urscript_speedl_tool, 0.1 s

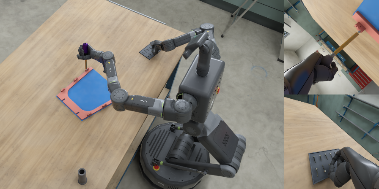R 268 1620 1554, -24 97 0, -13 -3 99, 0, tips 18 40 105, 19 53 107, 6 45 63, -10 43 56, -22 42 51. L -229 1464 1332, -98 10 -18, 15 -21 -97, 0, tips 35 -62 103, 20 -35 71, 5 -34 71, -9 -29 68, -21 -28 67. Base. Camera 1631, 10 80 59, 99 -12 0

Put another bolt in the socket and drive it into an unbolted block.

speedl(in_tool([0.043, -0.015, -0.066, 0.08, 0.07, -0.07]), a=5) # right
rq_move(255) # right
set_thumb([0.000, 0.000, 0.000]) # right
set_index([0.000, 0.000, 0.000]) # right
set_middle([0.000, 0.000, 0.000]) # right
set_ring([0.000, 0.000, 0.000]) # right
set_little([0.000, 0.000, 0.000]) # right
speedl(in_tool([-0.067, 0.021, -0.008, 0.00, 0.21, -0.02]), a=5) # left
rq_move(255) # left
set_thumb([0.000, 0.000, 0.000]) # left
set_index([0.000, 0.000, 0.000]) # left
set_middle([0.000, 0.000, 0.000]) # left
set_ring([0.000, 0.000, 0.000]) # left
set_little([0.000, 0.000, 0.000]) # left
set_base([0.000, 0.000, 0.00])
